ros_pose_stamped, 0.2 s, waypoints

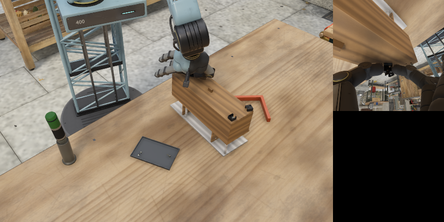R 588 246 936, -43 26 -87, -61 -79 6, 17, tips 0 -22 158, 30 117 163, 0 18 160, -30 117 163. Base. Camera 1377 -184 1638, -65 28 -71, 39 92 0
pose: {position: {x: 0.5877, y: 0.2458, z: 0.9358}, orientation: {x: -0.912, y: 0.318, z: 0.252, w: 0.054}}
gripper: {position: 0.0168}
thumb: {thumb_x: 0.0000, thumb_y: -0.0218, thumb_z: 0.1577}
index: {index_x: 0.0303, index_y: 0.1170, index_z: 0.1630}
middle: {middle_x: 0.0000, middle_y: 0.0183, middle_z: 0.1595}
ring: {ring_x: -0.0303, ring_y: 0.1171, ring_z: 0.1630}
base: {forward: 0.0000, left: 0.0000, turn_left: 0.000}

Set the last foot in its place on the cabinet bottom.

pose: {position: {x: 0.5873, y: 0.2451, z: 0.9414}, orientation: {x: -0.912, y: 0.318, z: 0.252, w: 0.053}}
gripper: {position: 0.0152}
thumb: {thumb_x: 0.0000, thumb_y: -0.0214, thumb_z: 0.1578}
index: {index_x: 0.0303, index_y: 0.1161, index_z: 0.1639}
middle: {middle_x: 0.0000, middle_y: 0.0176, middle_z: 0.1592}
ring: {ring_x: -0.0303, ring_y: 0.1162, ring_z: 0.1636}
base: {forward: 0.0000, left: 0.0001, turn_left: 0.000}
